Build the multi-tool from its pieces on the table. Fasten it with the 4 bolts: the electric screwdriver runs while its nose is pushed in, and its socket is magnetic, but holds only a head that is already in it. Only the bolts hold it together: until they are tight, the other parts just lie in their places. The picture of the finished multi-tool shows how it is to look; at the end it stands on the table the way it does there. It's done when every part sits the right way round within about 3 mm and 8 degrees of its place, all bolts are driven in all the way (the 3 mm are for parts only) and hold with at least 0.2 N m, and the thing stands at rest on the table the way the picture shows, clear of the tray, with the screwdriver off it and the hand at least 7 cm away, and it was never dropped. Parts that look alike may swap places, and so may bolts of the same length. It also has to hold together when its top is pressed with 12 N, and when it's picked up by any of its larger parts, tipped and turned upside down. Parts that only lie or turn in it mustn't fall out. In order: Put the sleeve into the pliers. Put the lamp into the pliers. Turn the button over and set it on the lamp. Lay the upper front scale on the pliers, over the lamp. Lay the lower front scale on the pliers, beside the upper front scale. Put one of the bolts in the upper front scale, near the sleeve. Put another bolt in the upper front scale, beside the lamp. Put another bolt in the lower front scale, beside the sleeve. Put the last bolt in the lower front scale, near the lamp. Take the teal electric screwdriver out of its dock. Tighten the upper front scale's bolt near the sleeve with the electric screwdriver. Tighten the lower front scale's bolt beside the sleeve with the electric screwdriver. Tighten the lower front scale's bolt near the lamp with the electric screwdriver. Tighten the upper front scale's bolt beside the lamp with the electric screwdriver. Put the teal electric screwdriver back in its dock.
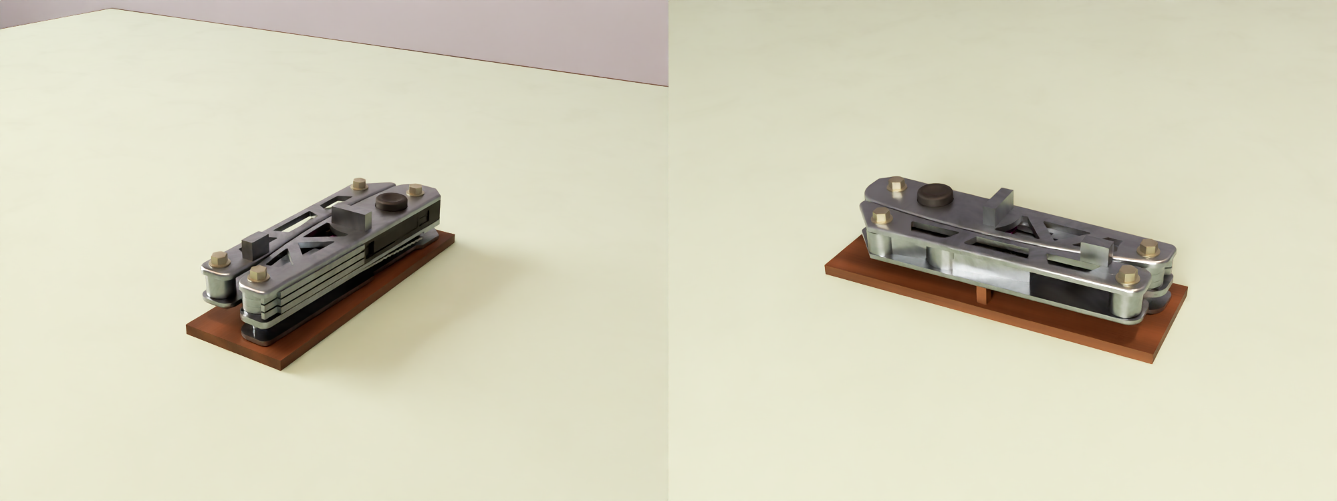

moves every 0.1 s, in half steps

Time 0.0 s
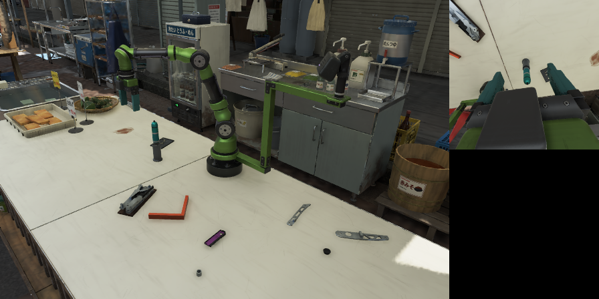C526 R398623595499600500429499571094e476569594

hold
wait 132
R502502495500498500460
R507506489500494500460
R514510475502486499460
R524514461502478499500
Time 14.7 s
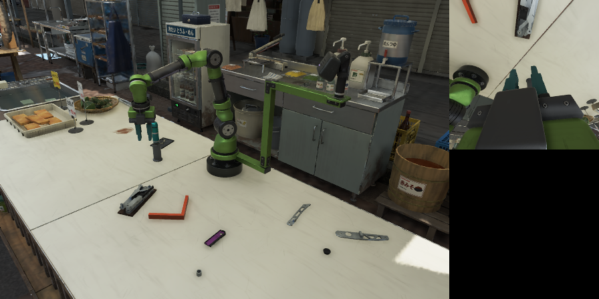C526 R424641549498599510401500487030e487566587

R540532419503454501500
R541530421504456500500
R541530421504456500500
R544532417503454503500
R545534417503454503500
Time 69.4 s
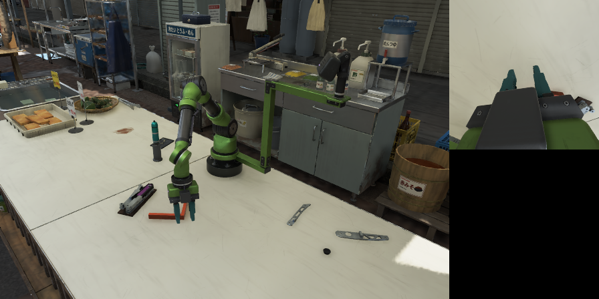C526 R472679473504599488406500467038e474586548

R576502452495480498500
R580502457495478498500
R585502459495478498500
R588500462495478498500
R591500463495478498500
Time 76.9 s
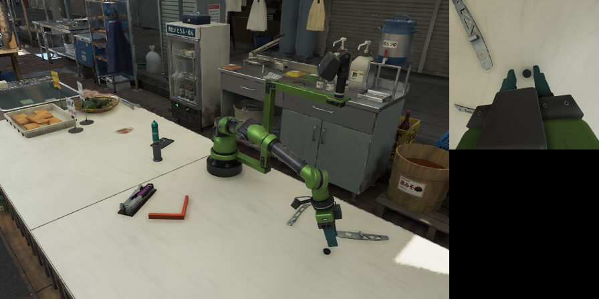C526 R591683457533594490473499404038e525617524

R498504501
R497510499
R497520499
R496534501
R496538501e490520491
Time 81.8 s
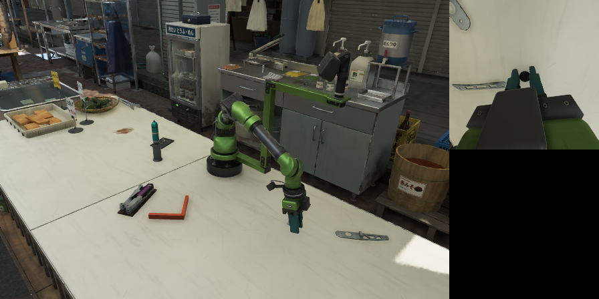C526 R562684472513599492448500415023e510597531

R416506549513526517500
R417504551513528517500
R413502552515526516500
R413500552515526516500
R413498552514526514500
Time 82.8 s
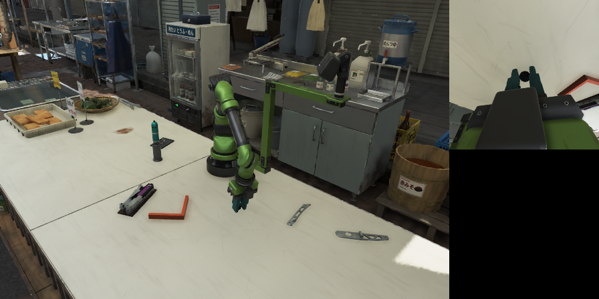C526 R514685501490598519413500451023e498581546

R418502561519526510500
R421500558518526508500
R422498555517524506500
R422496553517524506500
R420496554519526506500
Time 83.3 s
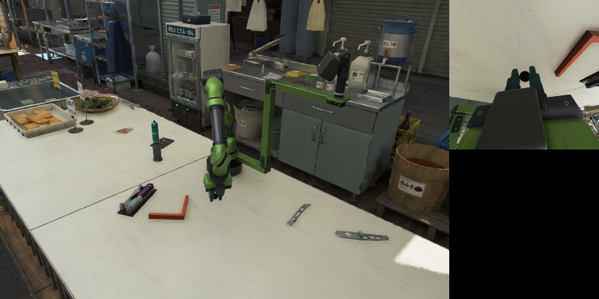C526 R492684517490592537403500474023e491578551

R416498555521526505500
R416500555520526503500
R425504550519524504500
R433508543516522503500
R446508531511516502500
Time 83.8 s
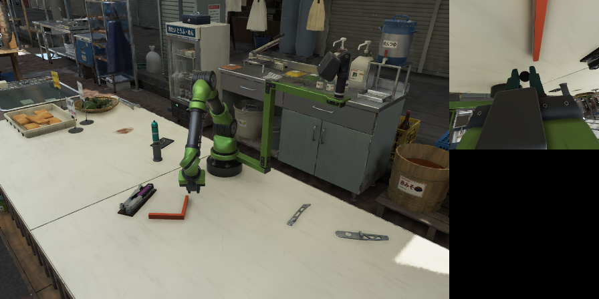C526 R470685530499584554400500497023e483580552

R462510523509512501500
R476510516
R489508506503502501500
R496504501
R500502500
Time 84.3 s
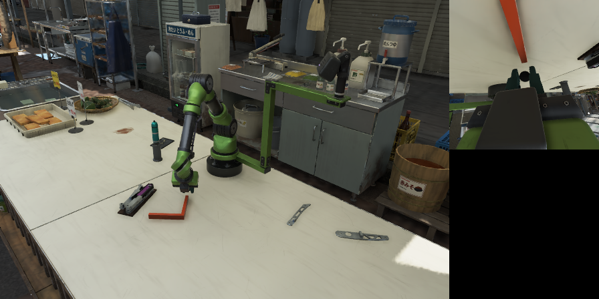C526 R466687533501582557400500501023e480582550

hold
hold
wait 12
R499504498
R497512497
R495518498
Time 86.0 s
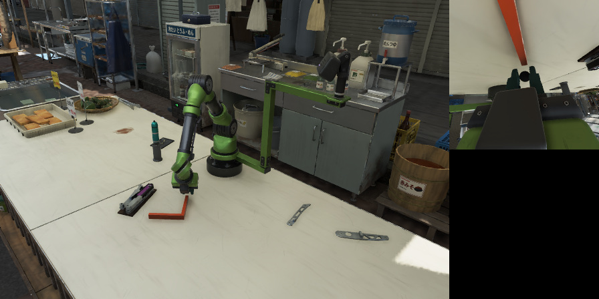C526 R466689533501582557400500501023e479583549

R494520496
R493518494
R498510490
R499502485
R500496483
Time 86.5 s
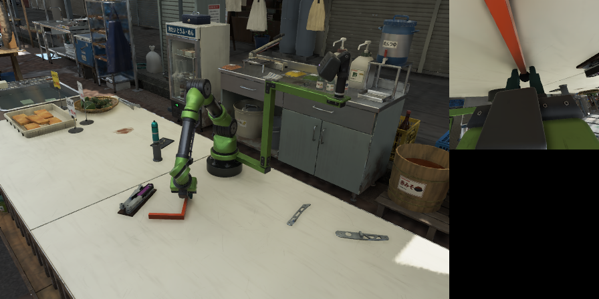C526 R465692530501582557400500501023e478586546

R499496485
R501498485497500499500
R501502485489500500500
R499504487477500500500
R498504490466500500500
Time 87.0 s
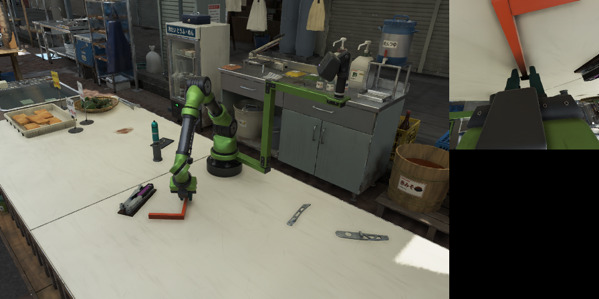C526 R465692526501589546400500501023e478584548

R501502491460502500500
R501502491456500502500
R500500489454500502500
R500500489456500502500
R499500492464500501500
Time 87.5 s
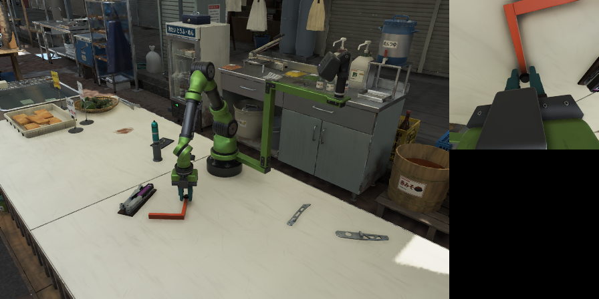C526 R465692524500600507400500502024e480574564

R498500494477500500508
hold
hold
R500502500500500500500
hold
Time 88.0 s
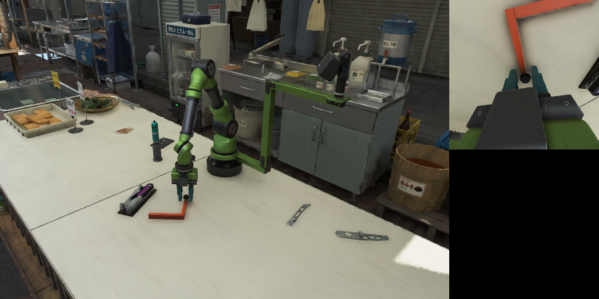C526 R465692523500600500400500502032e481572567

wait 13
R499498503
R500498504
R500498506
R501498508
R501496508
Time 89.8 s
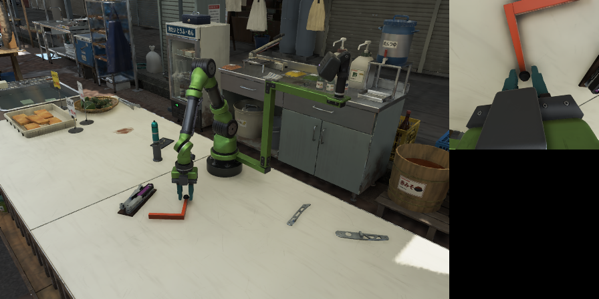C526 R464692524500600500400500502032e481572568

R500494506
R500496504
R499498503
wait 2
R500500500500500500495
hold
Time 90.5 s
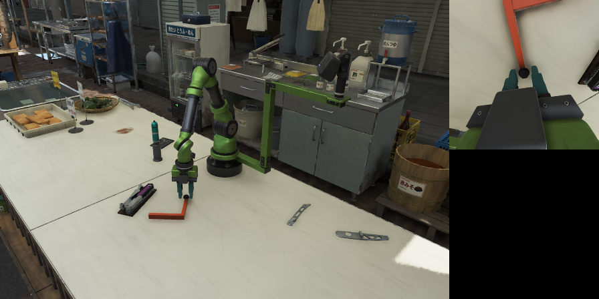C526 R464691525500600500400500502032e482571569

R500500500500500500495
hold
R500500500500500500495
hold
R500500500500500500495
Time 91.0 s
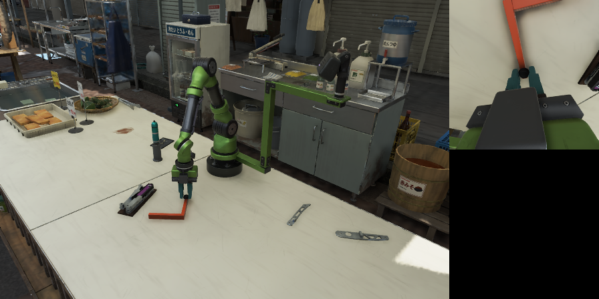C526 R464691525500600500400500502019e482571569

hold
R500500500500500500495
hold
R500500500500500500495
hold
R500500500500500500504
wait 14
R500498500
R500492500
R500484500
R498474501
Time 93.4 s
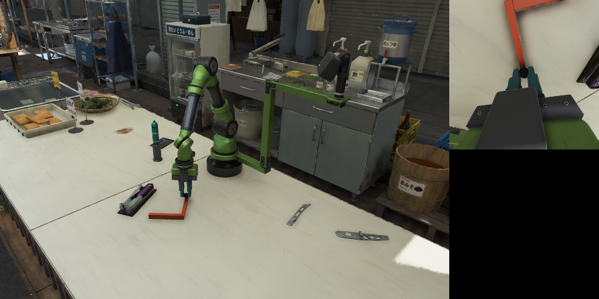C526 R464688526500600500400500502018e483571571

R493466503500496500500
R482464504500488500500
R468468506500478500500
R452474508500468500500
R435482514500456500500
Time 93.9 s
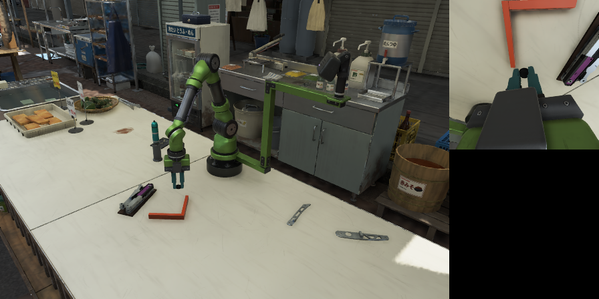C526 R455679527500600499402499481018e485569576

R419488518500442500500
R409492519500436500500
R406496518501434502500
R413502518501438502500
R427506517500446500500
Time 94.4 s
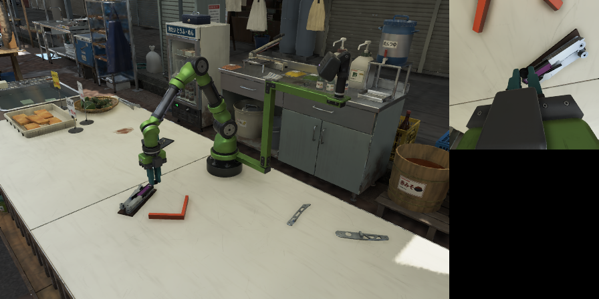C526 R431679532500600500428500430018e473572577

R442510516500456500500
R456510513501468502500
R472510511501480502500
R487510505498490501500
R496508501e489504506
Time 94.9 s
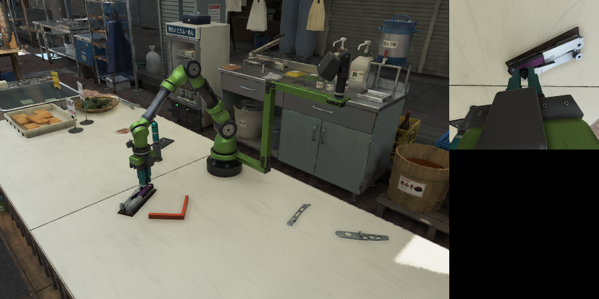C526 R422681535500600499446499416018e466575578

hold
R500502500
hold
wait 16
R500506500
R501514502
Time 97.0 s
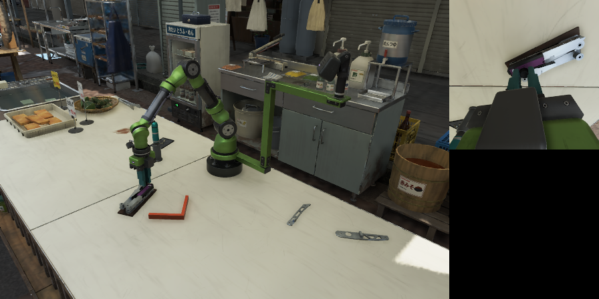C526 R422682535500600499446499416018e465576579

R501518502
R497516499
R499512498
R499508498
R500506500
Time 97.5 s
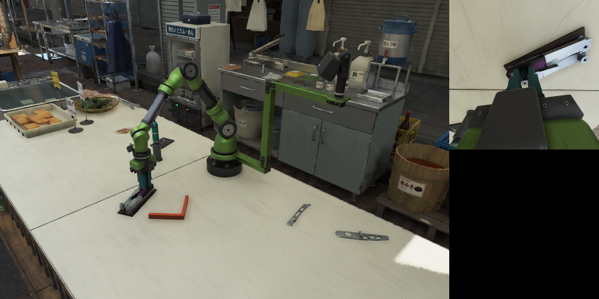C526 R422686535500600499446499416018e463577578

R500506500
hold
R500502500
R500502500
R500502500500500500514
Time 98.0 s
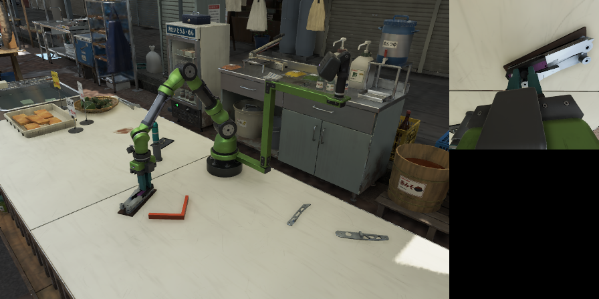C526 R422687535500600499446499416018e462577577

R500500500500500500508
hold
R499500498
hold
hold
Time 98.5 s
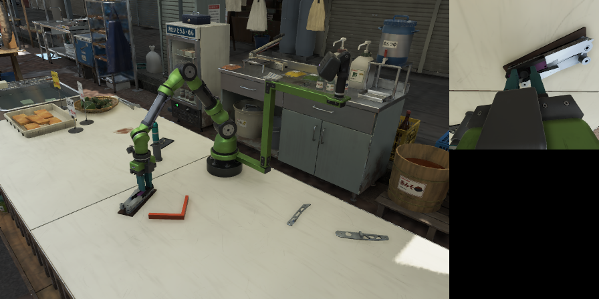C526 R422687535500600499446499416026e462578577

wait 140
R500496500
R503492501
R502484499
R502476499
R503470490
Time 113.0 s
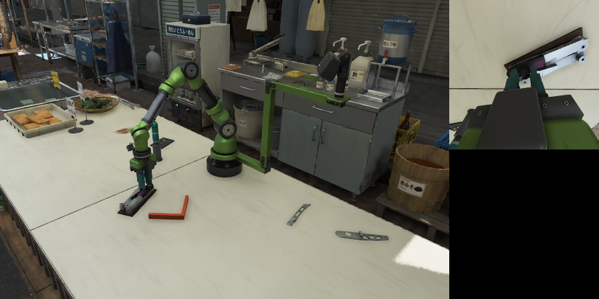C526 R423684535499600499446499416026e464576578

R507466478499498498510
R516470462499496498500
R523478447499496496500
R530490431498496494500
R537500416498494494500
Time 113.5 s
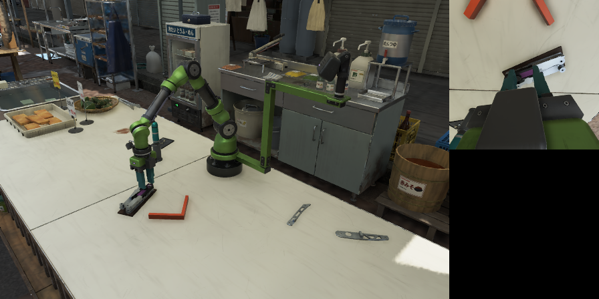C526 R428677522502600498448499415036e466576575

R540504414496494495500
R543504422495494493500
R548502422495494493500
R555502419496494495500
R561502419496494495500
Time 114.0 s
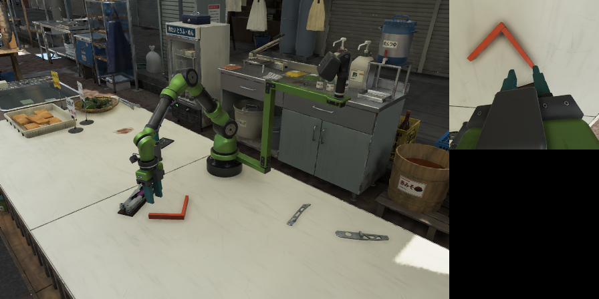C526 R441678500508600495453499412036e464582564

R565500424495494493500
R569500429495494493500
R574500431497494493500
R576500435497494493500
R574502442496494495500
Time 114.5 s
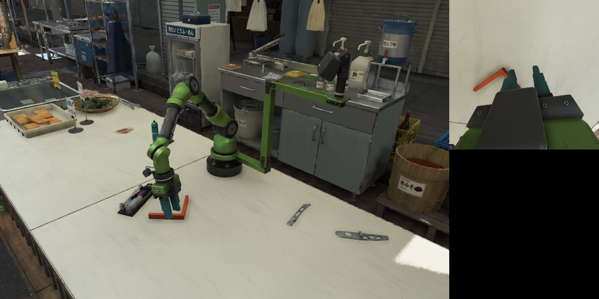C526 R461678480515599493459500409036e467587552

R578502447496494495500
R585502447497494493500
R587500448497494493500
R587498452495492493500
R588498456495492493500
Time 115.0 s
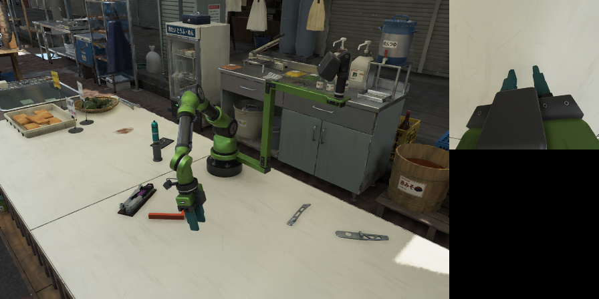C526 R484678466522597491465500407036e473592542

R590500460497494493500
R589502469498494494500
R584504474498494494500
R586502478497494493500
R590500479497494493500
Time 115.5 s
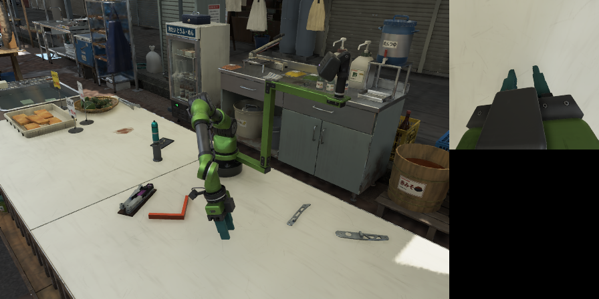C526 R509678457528596491470500405036e481597534

R595500481497494493500
R598500482497494493500
R600500488497494493500
R602498493498494494500
R600500499498494494500
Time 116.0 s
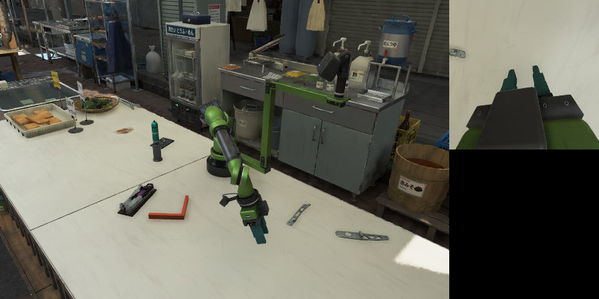C526 R537678453535593491476500403036e492601528

R593500503497494493500
R590500507497494493500
R592500510497494493500
R594500511497494493500
R597502513499494492500
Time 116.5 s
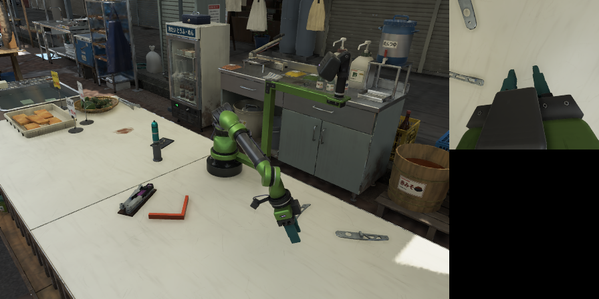C526 R563678456541591492482499402036e503604526

R601502518499494492500
R602496521498494494500
R599498525498494494500
R593502527499494492500
R592502527499494492500
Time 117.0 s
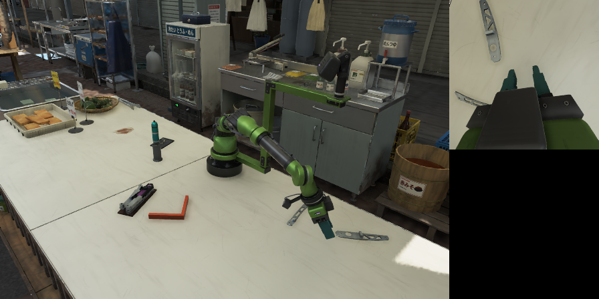C526 R591679462548588494488499401036e517609525

R590502530500494494500e540526498
R590502534499494492500e532530494
R590502539499494492500e528532496
R583504539500494494500e528532496
R572506537500494494500e525530499
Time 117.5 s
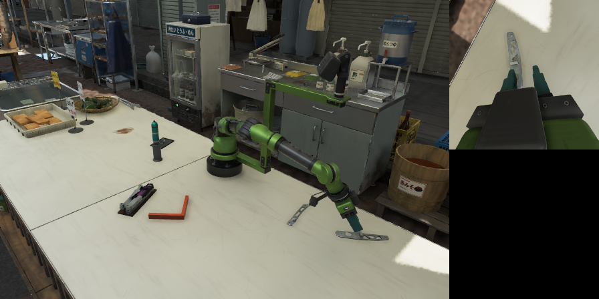C526 R615679472554584497494500400036e527617524

R553508527498496494500e518526497
R535508519499498496500
R519508510e505516496
R508508505
R503506501
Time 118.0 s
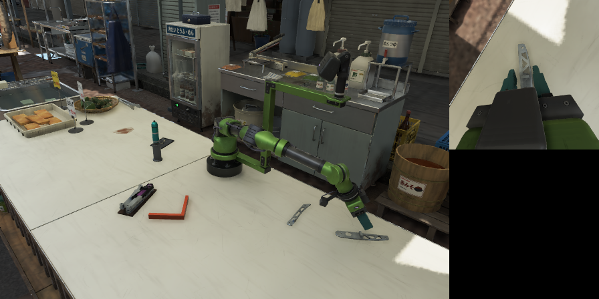C526 R624682477556583497496500400036e530623524

hold
hold
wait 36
R500506500
R500514500500502500500
R501528502500504500500
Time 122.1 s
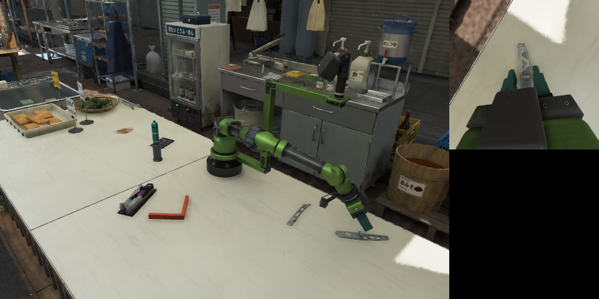C526 R624683477556583497495500400036e530623524

R501538502500506500500
R501538502500506500500
R498530501
R498522501500502500500
R499516503
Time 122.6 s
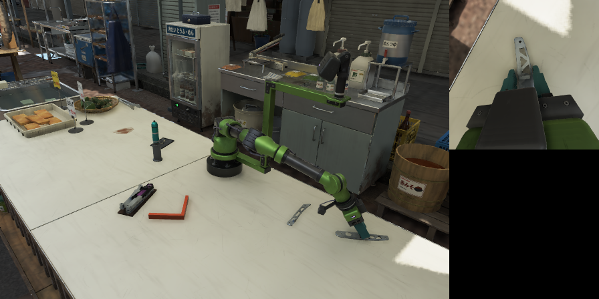C526 R624692478556583495491500400036e529626523

R499510503
hold
R500502500
R500500500500500500495
hold
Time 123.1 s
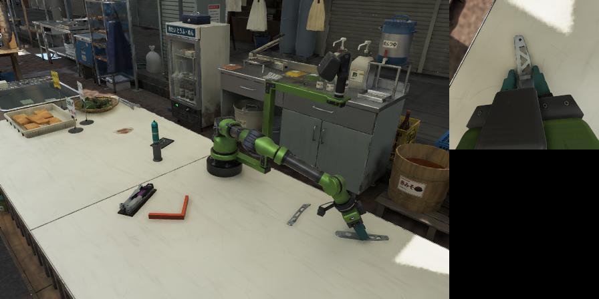C526 R624694478556583495491500400036e529627523

R500500500500500500495
R500500500500500500495
R500500500500500500495
hold
R500500500500500500495
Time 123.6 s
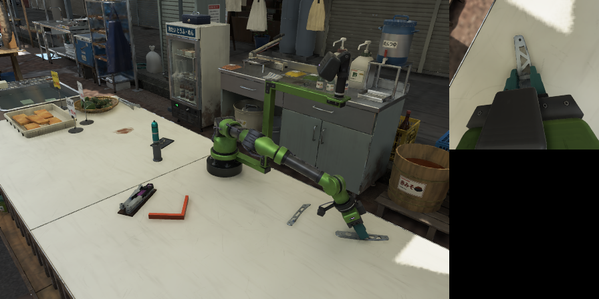C526 R624694478556583495491500400026e529626523

R500500500500500500495
hold
R500500500500500500495
R500500500500500500495
hold
R500500500500500500495
hold
hold
R500500500500500500504
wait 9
R500494500
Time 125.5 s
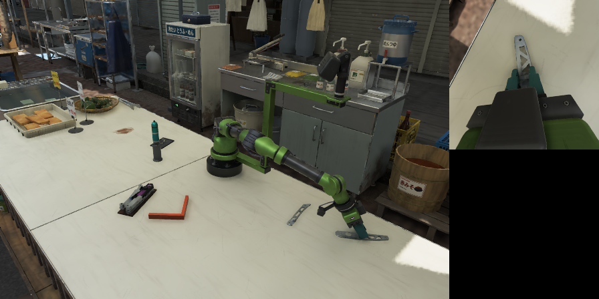C526 R624694478556583495491500400023e529627523

R498488501
R498478501
R497470499
R487464494500502500500
R475462486500506500500e473480497
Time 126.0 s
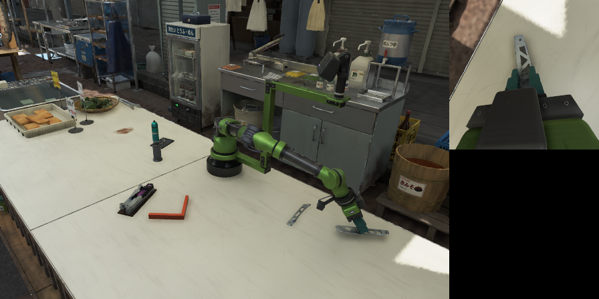C526 R622686477556583494489500401023e528622523

R462470478502508499500
R451478472502512499500
R438488466502516499500
R427494459502518499500
R415494457502520499500
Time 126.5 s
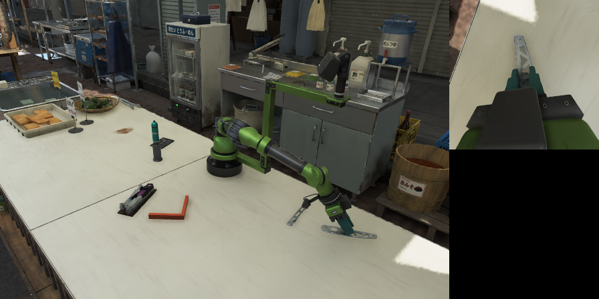C526 R605682468555582487475501403023e515617522

R409492457503522501500
R407494458503522501500
R407494463504520499500
R406496467504520499500
R406498471502520499500
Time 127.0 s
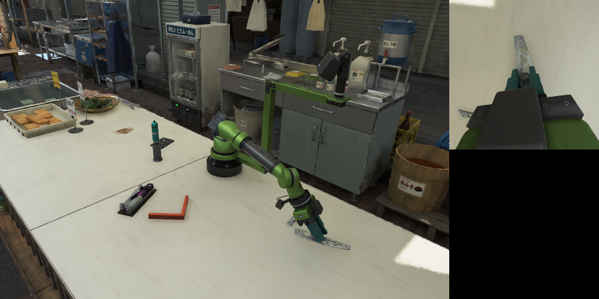C526 R579680457552583478456504410023e499611523

R405500476502520499500
R403500477502522499500
R402500479502522499500e442490516
R401500482504520499500
R405500487504520499500
